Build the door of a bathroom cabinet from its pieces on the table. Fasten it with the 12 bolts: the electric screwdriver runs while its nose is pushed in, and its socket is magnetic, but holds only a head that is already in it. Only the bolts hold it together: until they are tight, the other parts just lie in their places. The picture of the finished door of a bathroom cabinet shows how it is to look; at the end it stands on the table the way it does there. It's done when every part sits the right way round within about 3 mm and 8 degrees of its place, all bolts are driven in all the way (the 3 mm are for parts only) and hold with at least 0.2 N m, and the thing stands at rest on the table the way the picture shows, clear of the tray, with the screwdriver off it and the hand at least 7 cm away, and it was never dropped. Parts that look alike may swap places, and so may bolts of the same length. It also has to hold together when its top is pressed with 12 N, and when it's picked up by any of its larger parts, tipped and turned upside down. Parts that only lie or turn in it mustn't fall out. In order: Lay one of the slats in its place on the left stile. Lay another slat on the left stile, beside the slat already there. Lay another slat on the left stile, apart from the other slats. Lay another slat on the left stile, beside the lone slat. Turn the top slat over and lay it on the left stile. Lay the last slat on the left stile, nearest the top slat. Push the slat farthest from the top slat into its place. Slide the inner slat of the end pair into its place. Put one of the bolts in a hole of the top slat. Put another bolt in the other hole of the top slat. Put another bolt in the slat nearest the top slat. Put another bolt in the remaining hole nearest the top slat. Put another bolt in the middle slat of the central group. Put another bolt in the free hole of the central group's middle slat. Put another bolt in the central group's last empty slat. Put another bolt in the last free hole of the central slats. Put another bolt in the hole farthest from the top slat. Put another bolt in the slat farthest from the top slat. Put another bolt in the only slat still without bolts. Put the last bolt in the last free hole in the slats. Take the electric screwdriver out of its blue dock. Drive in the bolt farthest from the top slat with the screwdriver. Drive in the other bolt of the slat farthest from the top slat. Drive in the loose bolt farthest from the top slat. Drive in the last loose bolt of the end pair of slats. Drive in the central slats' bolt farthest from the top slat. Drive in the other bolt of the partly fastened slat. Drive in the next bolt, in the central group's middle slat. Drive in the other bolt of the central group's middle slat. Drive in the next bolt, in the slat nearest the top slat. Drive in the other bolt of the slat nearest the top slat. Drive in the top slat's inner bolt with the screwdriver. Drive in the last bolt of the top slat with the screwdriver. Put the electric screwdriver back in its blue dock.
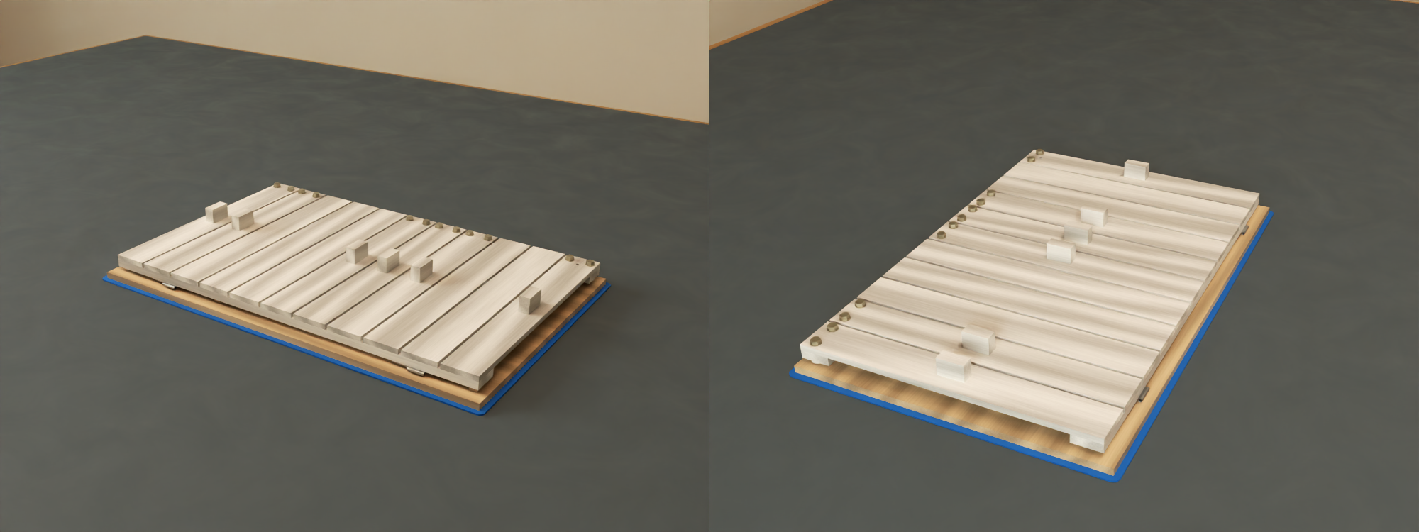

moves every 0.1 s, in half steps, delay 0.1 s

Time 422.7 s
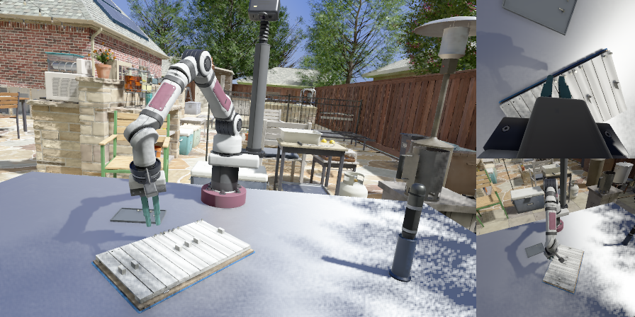C513 R455588429505595531594486530011

R487490525495470474500
R487490525493470475500
R489492525493470475500
R489492525495470474500
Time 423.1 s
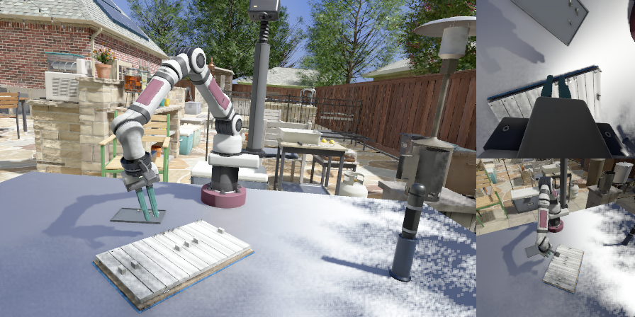C513 R453586434516595528582471550011

R487494525495470474500
R487494524495470474500
R487496525496470476500
R487496525496470476500
